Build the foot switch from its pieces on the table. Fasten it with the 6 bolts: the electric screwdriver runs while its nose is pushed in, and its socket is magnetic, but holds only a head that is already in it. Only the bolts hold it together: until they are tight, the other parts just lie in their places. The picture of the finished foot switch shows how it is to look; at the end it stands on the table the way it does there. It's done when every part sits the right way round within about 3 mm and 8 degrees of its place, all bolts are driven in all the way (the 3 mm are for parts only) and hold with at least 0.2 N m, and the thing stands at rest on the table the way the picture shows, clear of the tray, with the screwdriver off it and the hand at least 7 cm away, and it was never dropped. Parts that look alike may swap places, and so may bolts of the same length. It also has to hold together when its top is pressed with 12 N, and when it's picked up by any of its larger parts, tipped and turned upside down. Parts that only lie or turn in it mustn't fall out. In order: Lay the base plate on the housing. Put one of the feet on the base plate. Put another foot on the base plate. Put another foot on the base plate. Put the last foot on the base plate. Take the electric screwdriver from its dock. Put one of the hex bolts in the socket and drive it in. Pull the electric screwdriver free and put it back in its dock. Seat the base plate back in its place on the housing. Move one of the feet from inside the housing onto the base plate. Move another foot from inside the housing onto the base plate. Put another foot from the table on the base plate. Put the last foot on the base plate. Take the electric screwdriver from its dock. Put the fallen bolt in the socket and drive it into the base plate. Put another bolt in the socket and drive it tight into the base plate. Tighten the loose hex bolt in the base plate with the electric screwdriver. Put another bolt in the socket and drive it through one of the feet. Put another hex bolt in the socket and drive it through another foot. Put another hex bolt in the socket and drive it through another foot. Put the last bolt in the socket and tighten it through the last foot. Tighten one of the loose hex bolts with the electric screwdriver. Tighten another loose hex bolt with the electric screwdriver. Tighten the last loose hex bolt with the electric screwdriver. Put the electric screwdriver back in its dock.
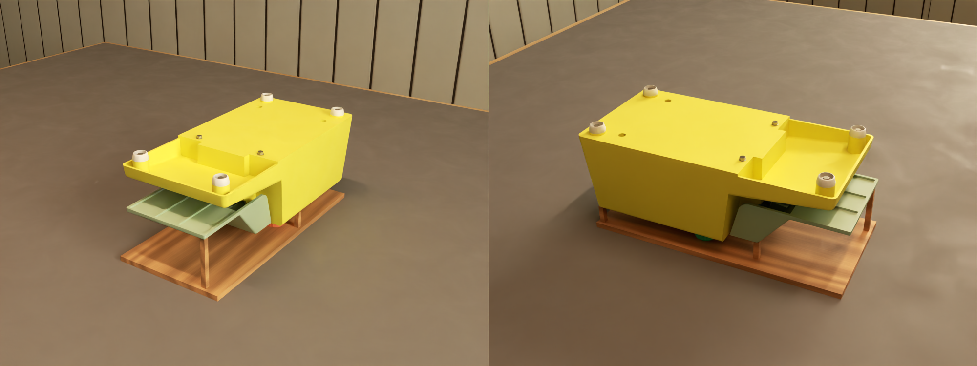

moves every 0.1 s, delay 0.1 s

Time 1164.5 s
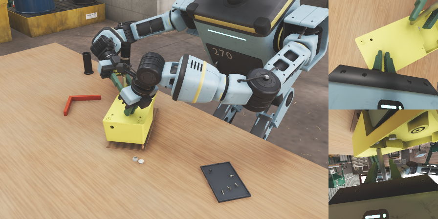C530 R470627502545542421585508553032e456615619 L473635475464586536571500570008e568603452

R496501498498517500500
R496501498499517499500
R496500498499517499500
R497500499499517500500
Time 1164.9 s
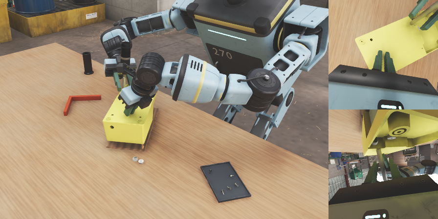C530 R468627501523539411595509529032e456612626 L473635475464586536571500570008e568603452

R497501499499516500500
R496501499498516499500
R496500499498514499500
R496500499499511500500
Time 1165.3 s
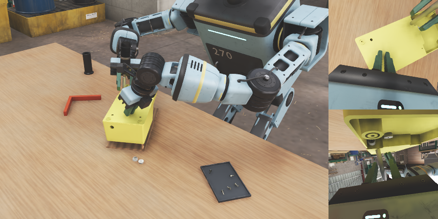C530 R468627501502537407599509506032e457613628 L473635475464586536571500570008e568603452

R497500498500507500500
hold
hold
hold
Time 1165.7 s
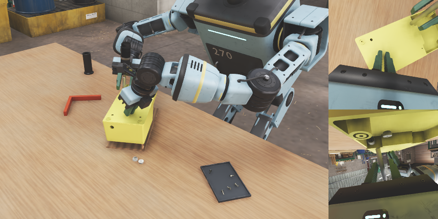C530 R467626501494536407600509497032e458617627 L473635475464586536571500570008e568603452

hold
hold
hold
hold
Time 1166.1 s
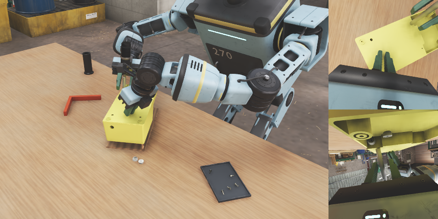C530 R467626501494536407600509497032e458617627 L473635475464586536571500570008e568603452

hold
hold
hold
hold
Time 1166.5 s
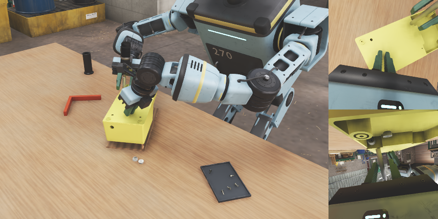C530 R467626501494536407600509498032e458617627 L473635475464586536571500570008e568603452

hold
hold
hold
hold
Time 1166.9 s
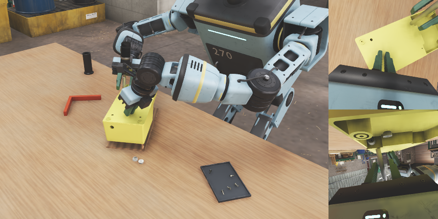C530 R467626501494536407600509498032e458617627 L473635475464586536571500570008e568603452

hold
hold
hold
hold
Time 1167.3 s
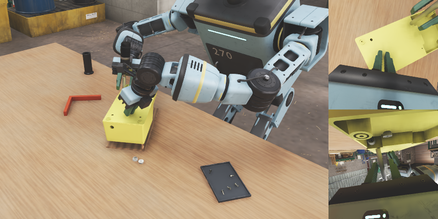C530 R467626501494536407600509498032e458617627 L473635475464586536571500570008e568603452

hold
hold
hold
hold
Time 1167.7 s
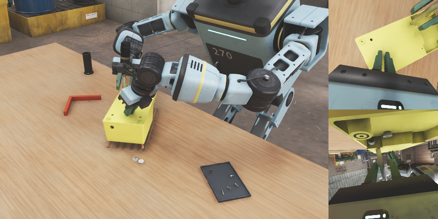C530 R467626501494536407600509498032e458617627 L473635475464586536571500570008e568603452

hold
hold
hold
hold
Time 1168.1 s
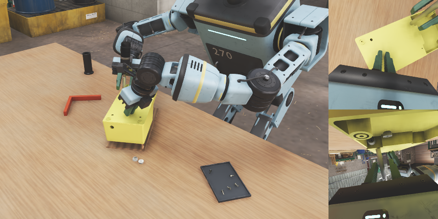C530 R467626501494536407600509498032e458617627 L473635475464586536571500570008e568603452

hold
hold
hold
hold
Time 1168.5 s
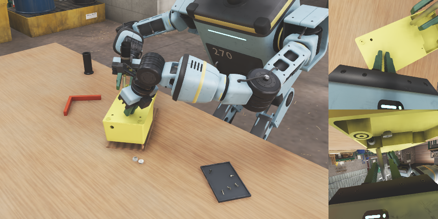C530 R467626501494536407600509498032e458617627 L473635475464586536571500570008e568603452

hold
R498502500
R498503500499500500500
R498503499498500501468
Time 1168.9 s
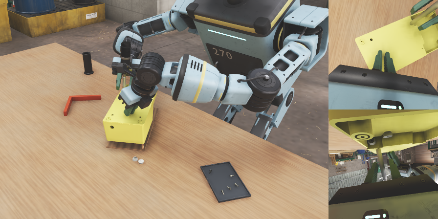C530 R467627501494536407600509497032e458617628 L473635475464586536571500570008e568603452

R498502499
hold
hold
hold
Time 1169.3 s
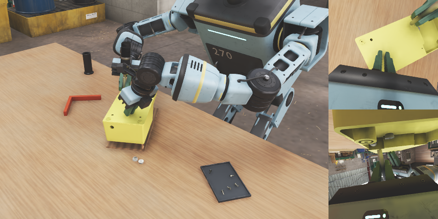C530 R466627501494534406599510497011e459618628 L473635475464586536571500570008e568603452

hold
hold
hold
hold
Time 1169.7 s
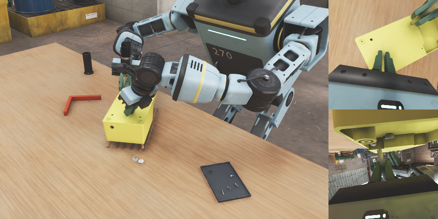C530 R466627501494534406599510498011e459618628 L473635475464586536571500570008e568603452

hold
hold
hold
hold
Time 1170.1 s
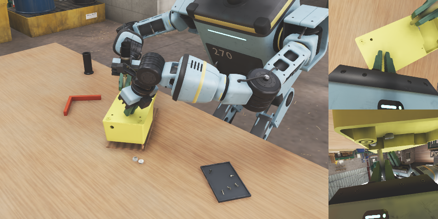C530 R466627501494534406599510498011e459618628 L473635475464586536571500570008e568603452

R501501499501493499500
R503502499501486499500
R503502500500484499500
R502502501500486500500
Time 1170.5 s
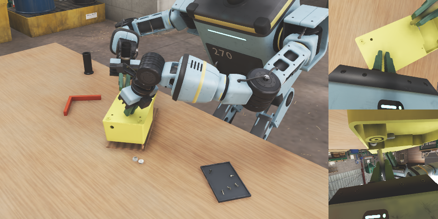C530 R467627501506535407599510510011e457613629 L473635475464586536571500570008e568603452

R501502501501486499500e497494498
R501502501501485499500
R501502501501484500500
R501502501501483500500
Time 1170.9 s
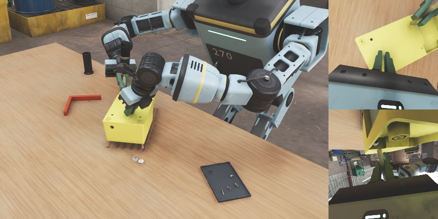C530 R468627502526535410594510531011e456610628 L473635475464586536571500570008e568604452

R501502501501482500500
R501502501500482500500
R501502502500482500500
R501502502500483500500
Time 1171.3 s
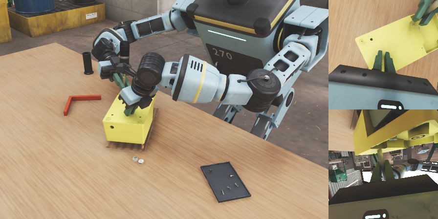C530 R469627502549535420583510555011e456615622 L473635475464586536571500570008e568604452

R501502502501482500500
R501502502501482500500
R500502502501483500500
R500502502501483500500
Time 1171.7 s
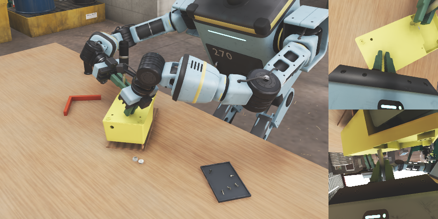C530 R470627503568535436565510575011e455617612 L473635475464586536571500570008e568604452

R500502502501482500500
R500502502501482500500
R499502502501483500500
R499502502501483500500e500489470
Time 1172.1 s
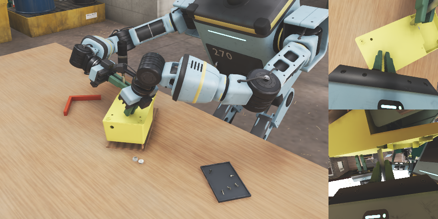C530 R470627505583536456543510590011e455617600 L473635475464586536571500570008e568604452

R499502502500482500500
R499502502501482501500
R499502502501485501500
R499502501501491500500
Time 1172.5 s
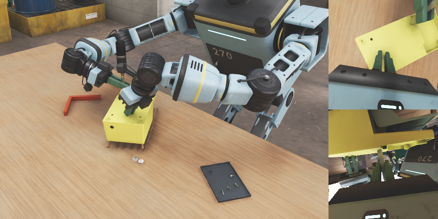C530 R470627506591536480518509598011e456613586 L473635475464586536571500570008e568603452

R499502500500497500500
hold
hold
hold
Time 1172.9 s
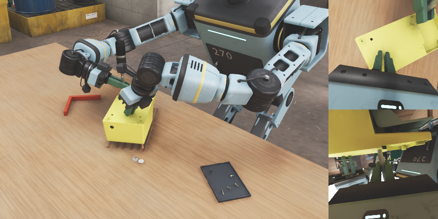C530 R470627506592536484513510599011e456612582 L473635475464586536571500570008e568603452

hold
hold
hold
hold
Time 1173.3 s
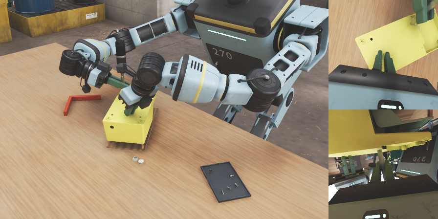C530 R470627506592536485513510599011e456612582 L473635475464586536571500570008e568603452

hold
hold
hold
hold
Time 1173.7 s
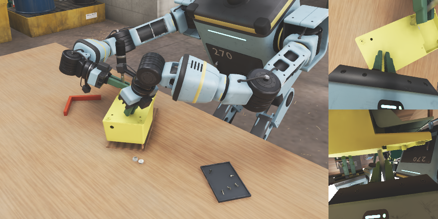C530 R470627506592536484513510599011e456612582 L473635475464586536571500570008e568603452

hold
L500512500
R498501499501500500521 L500513500
hold
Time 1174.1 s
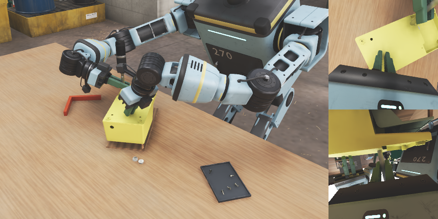C530 R470627506592536484513510599011e456612582 L473635475464586536571500570008e568603452

hold
hold
hold
hold
